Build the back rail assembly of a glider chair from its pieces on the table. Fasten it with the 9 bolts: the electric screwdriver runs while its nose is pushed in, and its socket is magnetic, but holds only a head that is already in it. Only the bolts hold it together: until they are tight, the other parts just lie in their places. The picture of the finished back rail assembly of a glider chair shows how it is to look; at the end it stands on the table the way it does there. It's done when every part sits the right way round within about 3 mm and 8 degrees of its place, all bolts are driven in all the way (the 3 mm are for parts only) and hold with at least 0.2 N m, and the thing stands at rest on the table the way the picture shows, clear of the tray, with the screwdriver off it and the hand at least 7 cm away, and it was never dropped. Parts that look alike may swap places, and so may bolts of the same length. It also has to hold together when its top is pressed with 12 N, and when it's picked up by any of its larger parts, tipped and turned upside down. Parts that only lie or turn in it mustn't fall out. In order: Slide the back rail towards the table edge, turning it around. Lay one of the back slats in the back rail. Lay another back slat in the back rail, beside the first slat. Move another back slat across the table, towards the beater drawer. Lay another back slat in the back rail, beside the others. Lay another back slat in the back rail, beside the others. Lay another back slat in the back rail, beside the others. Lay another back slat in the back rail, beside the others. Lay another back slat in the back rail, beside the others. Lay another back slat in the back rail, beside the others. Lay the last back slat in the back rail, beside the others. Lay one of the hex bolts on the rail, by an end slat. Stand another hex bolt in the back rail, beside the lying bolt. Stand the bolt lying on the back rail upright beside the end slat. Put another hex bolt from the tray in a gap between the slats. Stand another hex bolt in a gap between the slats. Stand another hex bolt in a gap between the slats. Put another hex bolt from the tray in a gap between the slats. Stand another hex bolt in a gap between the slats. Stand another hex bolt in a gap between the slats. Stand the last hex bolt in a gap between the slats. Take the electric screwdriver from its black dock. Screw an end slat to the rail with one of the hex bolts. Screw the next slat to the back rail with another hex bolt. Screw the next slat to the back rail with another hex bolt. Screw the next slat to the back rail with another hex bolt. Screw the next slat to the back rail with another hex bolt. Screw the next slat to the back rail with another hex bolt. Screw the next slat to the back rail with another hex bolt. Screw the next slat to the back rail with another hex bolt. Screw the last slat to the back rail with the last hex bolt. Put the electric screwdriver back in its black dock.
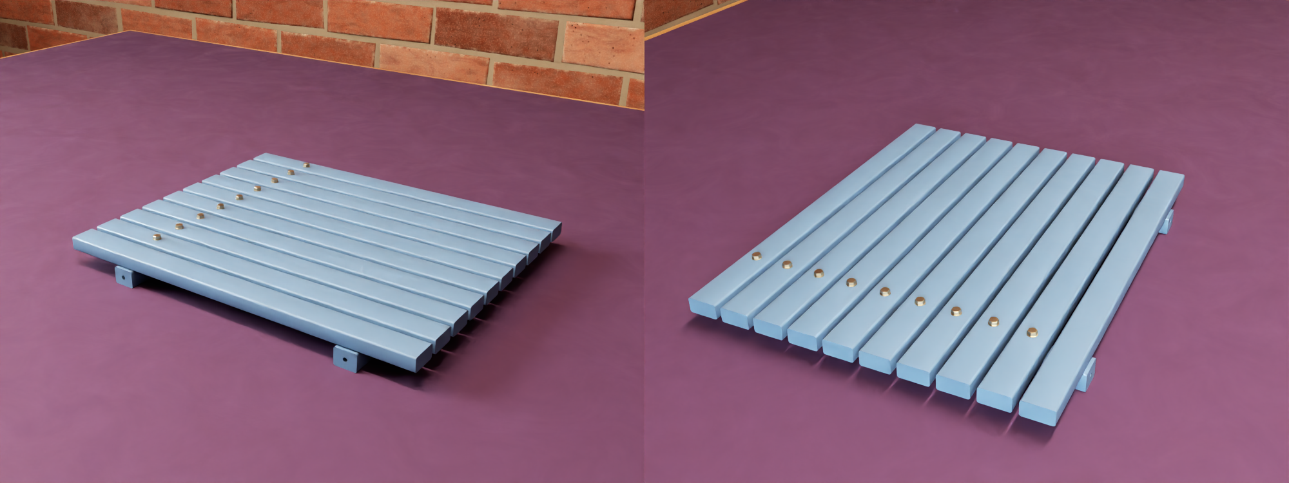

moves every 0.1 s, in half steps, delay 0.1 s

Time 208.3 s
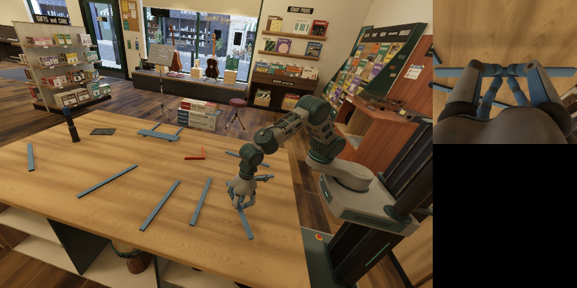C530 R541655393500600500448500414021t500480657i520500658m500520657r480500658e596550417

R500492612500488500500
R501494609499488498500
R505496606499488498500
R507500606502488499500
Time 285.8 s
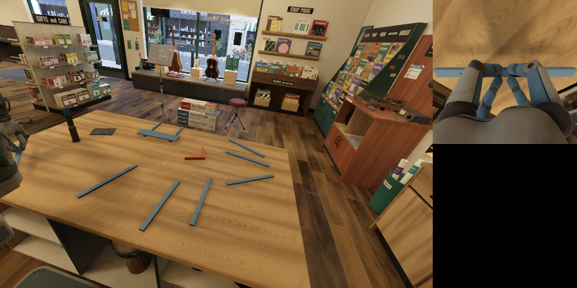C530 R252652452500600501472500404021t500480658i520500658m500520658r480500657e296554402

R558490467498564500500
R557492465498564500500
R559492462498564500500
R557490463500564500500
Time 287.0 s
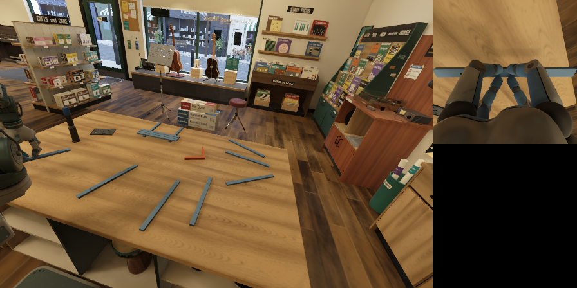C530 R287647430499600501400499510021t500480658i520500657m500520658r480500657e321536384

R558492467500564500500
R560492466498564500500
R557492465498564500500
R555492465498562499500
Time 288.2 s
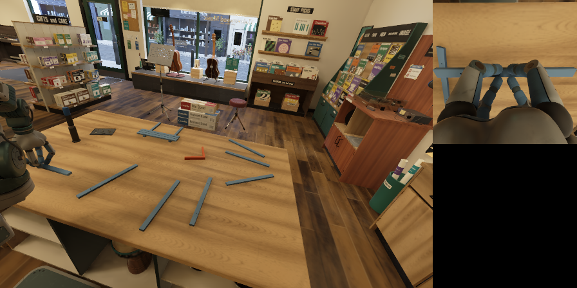C530 R311643415500600500449500586021t500480658i520500657m500520658r480500657e338530368

hold
B495500500
B485500500
B478500499
R501498498 B480500497
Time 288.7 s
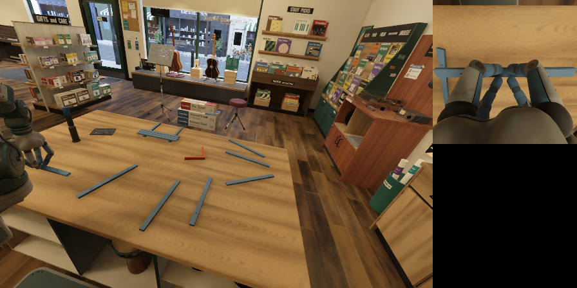C530 R310643413500600500449500586021t500480658i520500657m500520658r480500657e337530365

R504500501500502500500 B490500496
R507502502 B497500493
R507500502500502500500 B498500490
R510498499500502500500 B496500484
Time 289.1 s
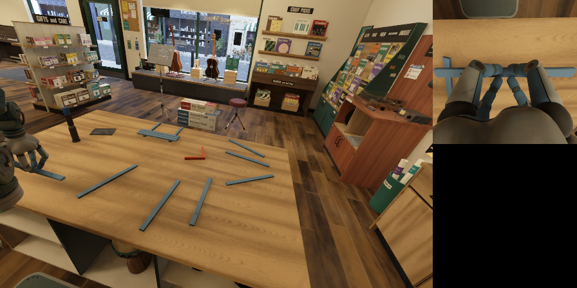C530 R311643407500600500451500587021t500480658i520500657m500520658r480500657e336530359

R516498500500504500500 B494500477
R521500500500506500500 B493500470
R522500497500506500500 B491500463
R524500496500506500500 B490501456
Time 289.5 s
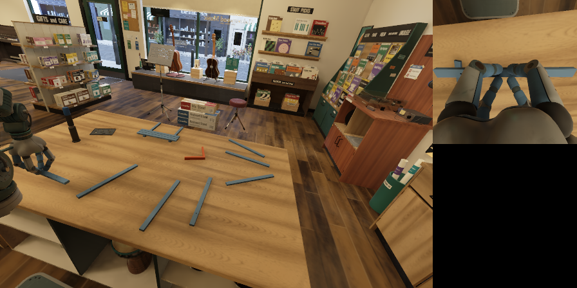C530 R320643405500600500459500591021t500480658i520500657m500520658r480500657e341530354

R524498495500506500500 B489501450
R524500496500506500500e516502491 B487501445
R520500495500506500500 B486501440
R519498493500506500500 B485501435
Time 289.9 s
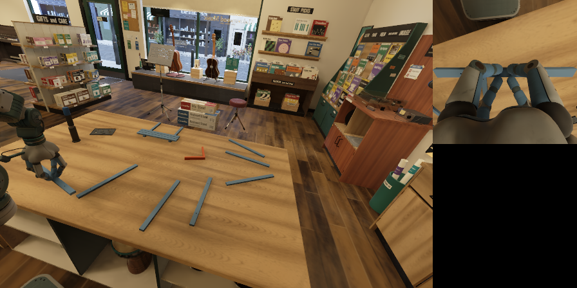C530 R339643397500600500477500597021t500480658i520500657m500520658r480500657e349530343

R516498496500504500500 B483501431
R515500493500504500500 B482501427
R513500491502504499500 B482502423
R512500493502504499500 B482502420
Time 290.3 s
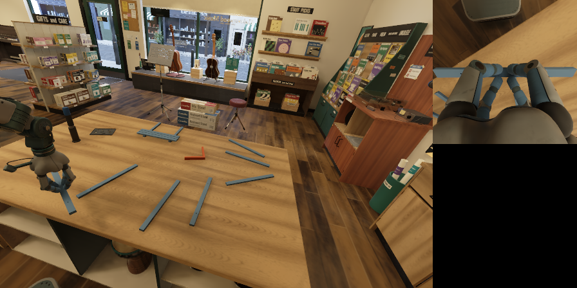C530 R359643380500600500501500600020t500480658i520500657m500520658r480500657e356530326

R509498495499504499500 B481502419
R507498496 B481502418
R504500495 B481502417
B480502417
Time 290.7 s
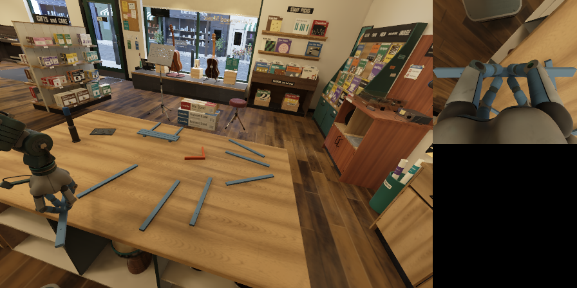C530 R376643357500600500528500596020t500481658i520500657m500520658r480500657e359530306

R501498498 B480502417
R500498500 B481502418
R499500502 B481502419
R499500504 B481502422
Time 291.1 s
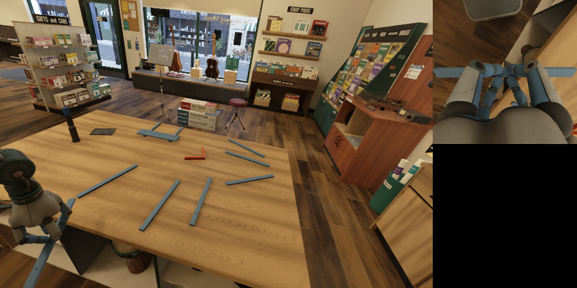C530 R386643330500600500552500585020t500481658i520500657m500520658r480500657e355530286

R496498507 B482502425
R495500509500498500500 B483502428
R498500510500496500500 B483502431
R497500510 B484502435
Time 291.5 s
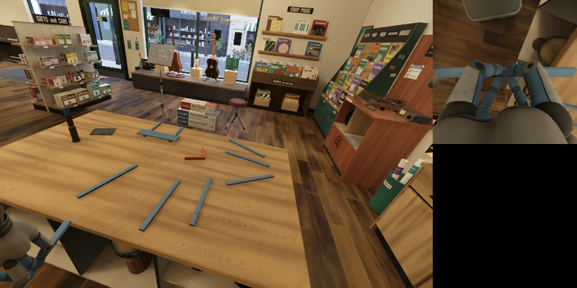C530 R387643303500600500572500569020t500481658i520500657m500520658r480500657e346530266

R497498514500496500500 B486502440
R497500516500496500500 B487501444
R498500518500496500500 B488501449
R497500516500496500500 B489501454
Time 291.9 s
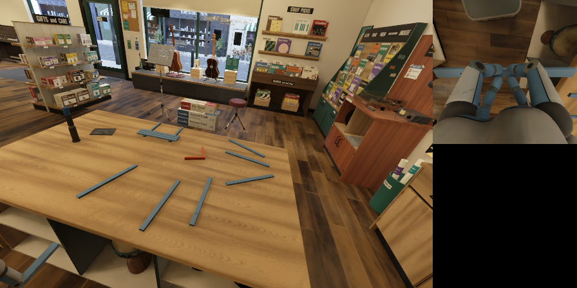C530 R385643288500600500581500558020t500481658i520500657m500520658r480500657e340530258

R498500518500496500500 B491501460
R498498520500494500500 B492501466
R499498520500494500500 B494501472
R500500520500494500500 B495501479
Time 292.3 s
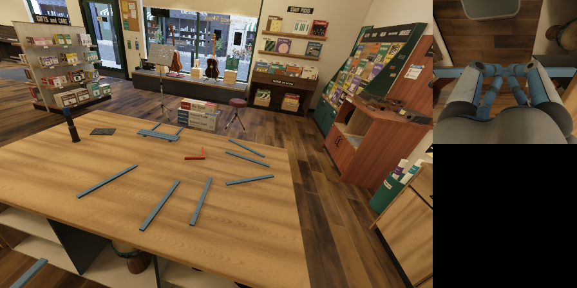C530 R381643278500600499586500550020t500481658i520500657m500520658r480500657e333530252

R500500522502494500500 B497501486
R499500523500494500500 B499501492
R499500523500494500500
R500500518 B503501499
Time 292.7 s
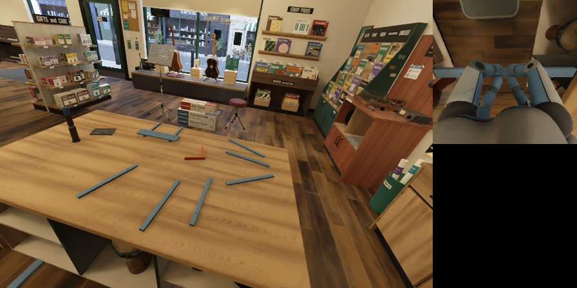C530 R380643279500600500586500551020t500481658i520500657m500520658r480500657e333530253

R499498513500496500500 B508501499
R501500506 B512501498
B516501497
R500500498 B520501496
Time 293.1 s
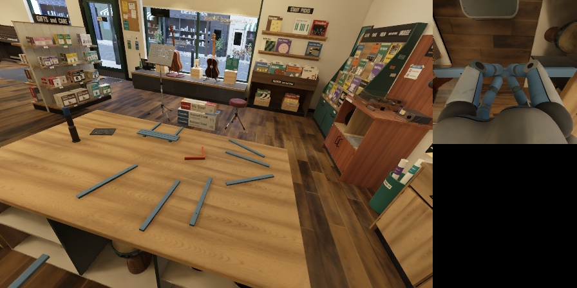C530 R383643282500600500585500553020t500481658i520500657m500520658r480500657e336530254

R501500496500502500500 B524501495
R501500496 B528500494
R501498496 B531500492
R501500494 B534500492
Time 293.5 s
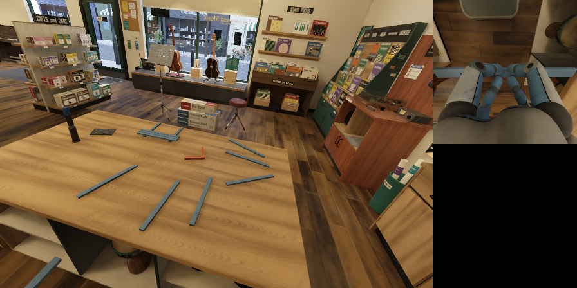C530 R393643280500600500585500553020t500481658i520500657m500520658r480500657e346530252

B538500493
B542500493
B546499493
B549499493
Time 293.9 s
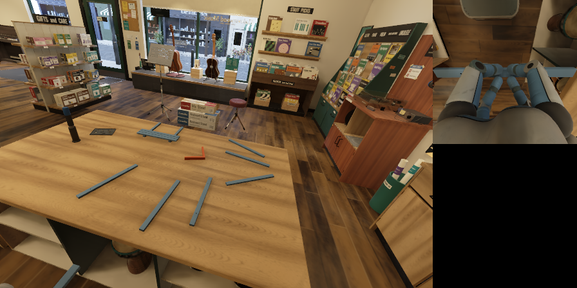C530 R412643275500600500585500553020t500481658i520500657m500520658r480500657e368530247

B551499494
B554499495
R498498502 B557499496
B559498497
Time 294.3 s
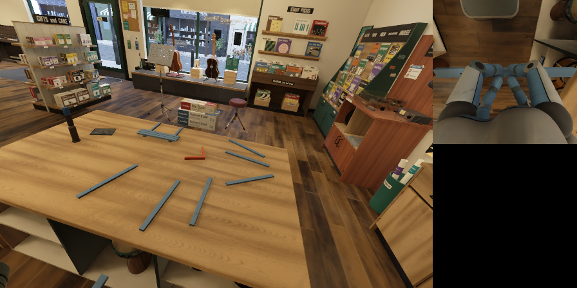C530 R434643269500600500585500553020t500481658i520500657m500520658r480500657e391530241

R500500502 B561498498
R500500502 B564499500
R501500504500498500500 B566499502
R501500506 B568499501
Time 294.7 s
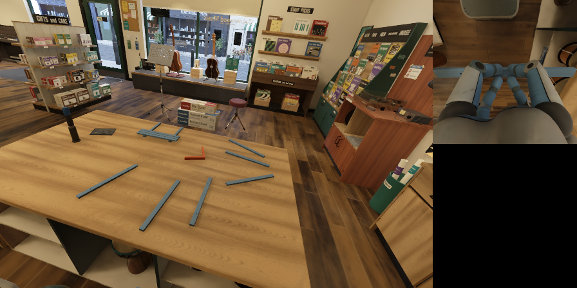C530 R458643264500600500585500552020t500481658i520500657m500520658r480500657e411530236

B569499501
B571499501
B572499502
R500500500 B573499502
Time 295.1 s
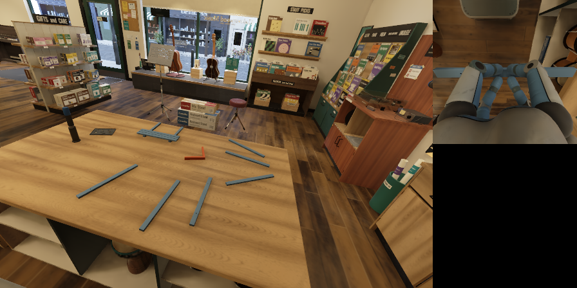C530 R488643258500600500585500553020t500481658i520500657m500520658r480500657e441530230

R498498502 B573499503
B574499503
B574500503
B574500502
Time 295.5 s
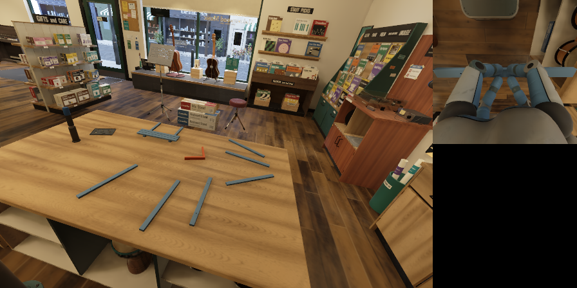C530 R524643250500600500585500553020t500481658i520500657m500520658r480500657e481530221

R500500500 B574500501
B574500500
R502500498 B573500500
B572500500
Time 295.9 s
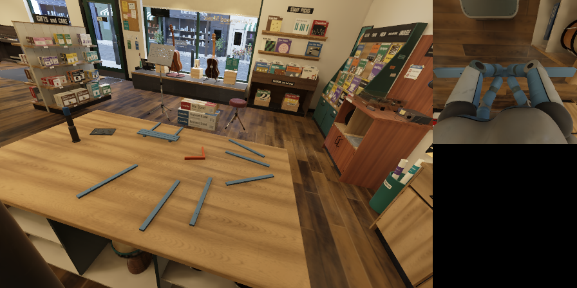C530 R556643243500600500585500553020t500481658i520500657m500520658r480500657e514530214

B571500501
B570500501
B569500500
B567500500
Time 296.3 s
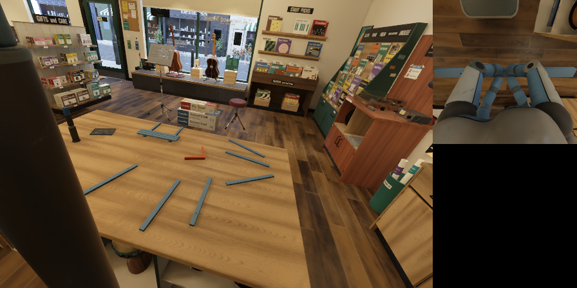C530 R587643236500600500585500553020t500481658i520500657m500520658r480500657e544530207

B565500500
B563500500
B560500500
B558500500
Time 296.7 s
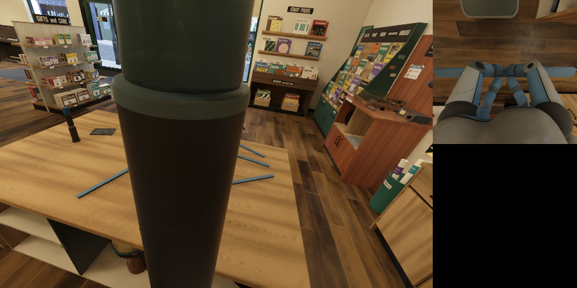C530 R615643230500600500585500553020t500481658i520500657m500520658r480500657e572530201

B556500500
B553500500
B550500500
B547500500
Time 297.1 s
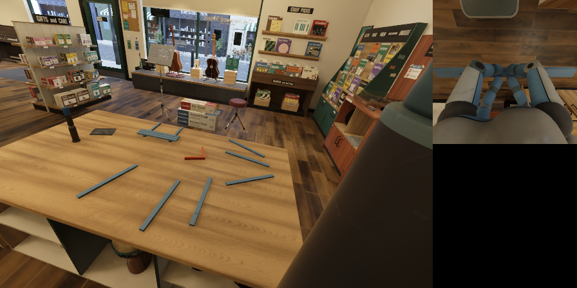C530 R639643224500600500585500553020t500481658i520500657m500520658r480500657e595530196

B543500501
B540500501
B537500500
B533500500
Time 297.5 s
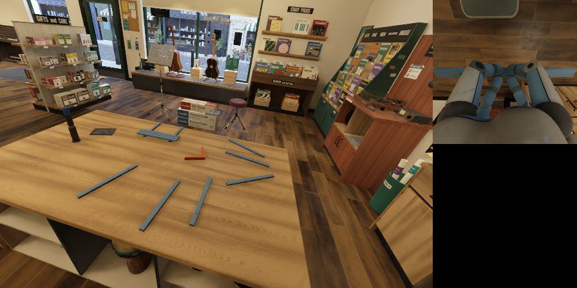C530 R658643221500600500585500553020t500481658i520500657m500520658r480500657e613530192

B529500500
B526500500
B522500500
B518500500
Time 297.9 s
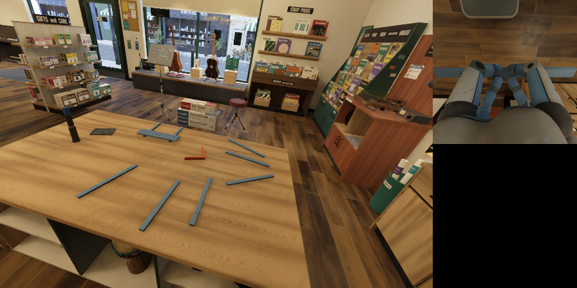C530 R670643218500600500585500553020t500481658i520500657m500520658r480500657e624530189

B514500500
B510500500
B506500499
B503500500
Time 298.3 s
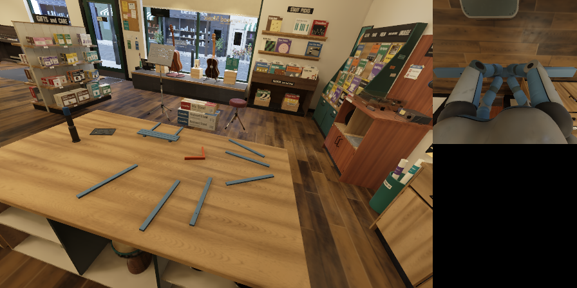C530 R675643217500600500584500554020t500481658i520500657m500520658r480500657e629530189

B503500503
R499500506500498500500 B507500509
R499500513500496500500 B513500517
R500500520500494500500 B518500524
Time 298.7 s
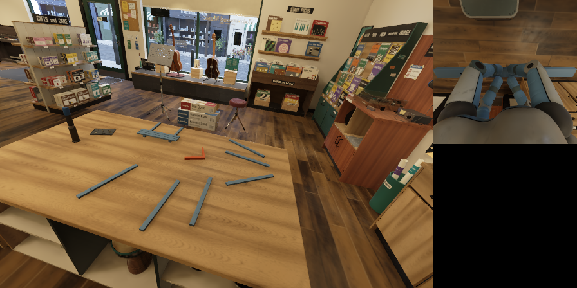C530 R677643218500600500584500555020t500481658i520500657m500520658r480500657e631530189

R498500523500494500500 B523500531
R496500523500494500500 B527501538
R495500523500494500500 B532501544
R495500523500494500500 B537501549
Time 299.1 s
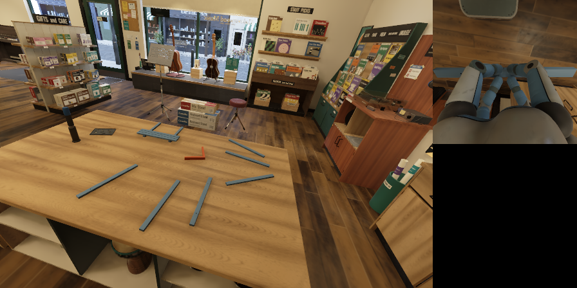C530 R686643233501600500574500567020t500481658i520500657m500520658r480500657e647531198

R495500518500494502500 B541502554
R495500516500494502500 B545502560
R494498516500496500500 B548503564
R495500514500496500500 B551503568
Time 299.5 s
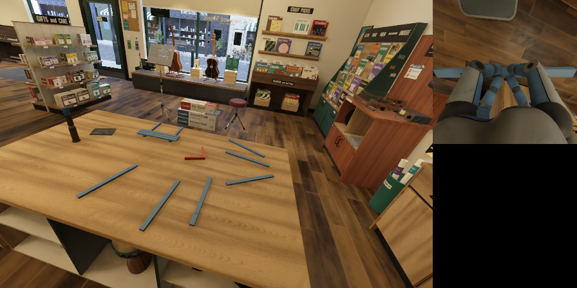C530 R697643253500600500558500581020t500481658i520500657m500520658r480500657e668531211

R492500515500496500500 B554504572
R494500511500496500500 B557504575
R494498509 B559505577
R494500507500498500500 B561505578
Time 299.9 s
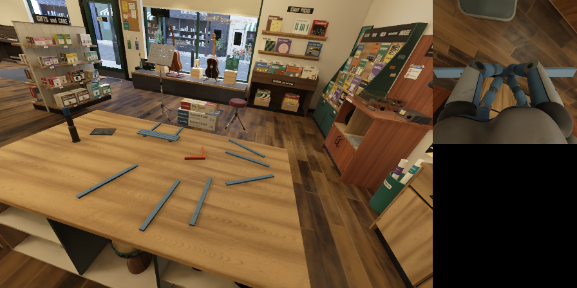C530 R707643280500600500536500593020t500481658i519500657m500520657r480500657e689531232

R494500506 B562505580
R496500505500498500500 B563505581
B563505582
B563505581
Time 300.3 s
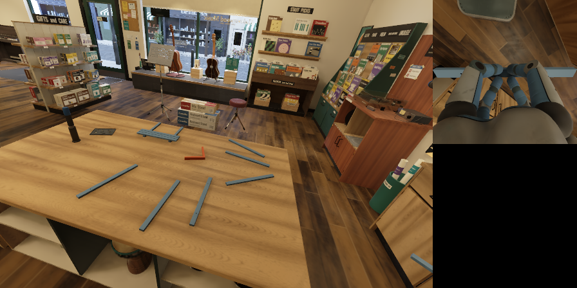C530 R711643311500600500510500599020t500481658i519500657m500520657r480500657e707531260

Rt500522488 B563505581
B563505580
B561505578
R501500499 B559505576
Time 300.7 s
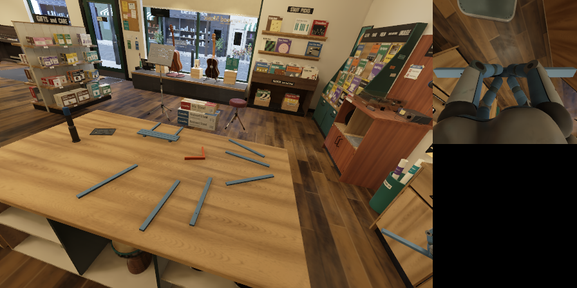C530 R709643337500600500488500599020t500481658i519500657m500520657r480500657e716531283

R504498499 B558505573
R507498499500502500500 B556504570
R509500499500504500500 B552504566
R508500497 B549504563
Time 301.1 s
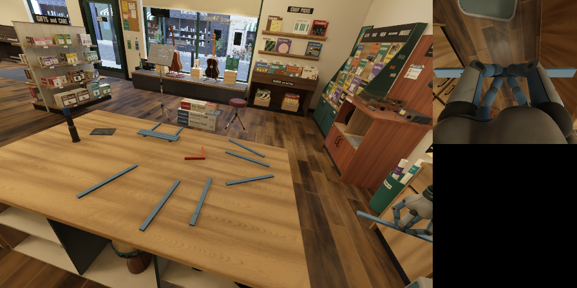C530 R702643364500600500466500594020t500481658i519500657m500520657r480500657e721531312

R508498498502504499500 B546504559
R513500500 B542503553
R515498500500504500500 B538503547
R517498500500506500500 B534502542
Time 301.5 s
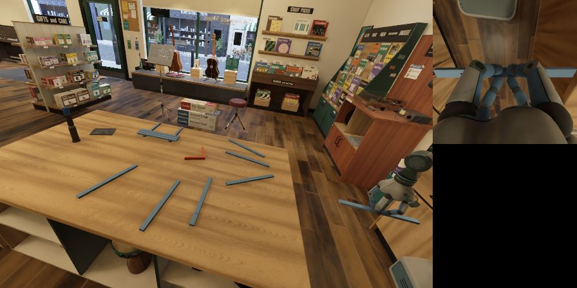C530 R693643386500600500449500586020t500481658i519500657m500520657r480500657e720531341

R517500500500506500500 B530502535
R519500500500506500500 B525502529
R519498501500506500500 B520501523
R521498501500506500500 B515501516
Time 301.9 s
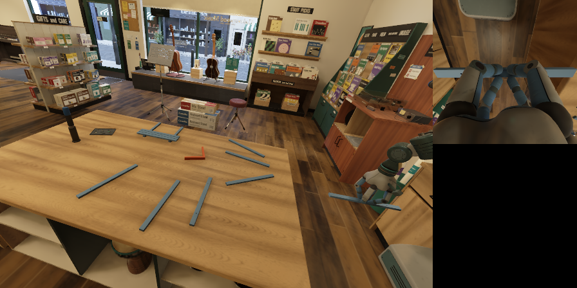C530 R688643396500600500443500582020t500481658i519500657m500520657r480500657e719531351

R523500501500506500500 B510501510
R521500502500504500500 B505501506
R516498501500504500500 B502501502
R512498499500504500500 B504501502
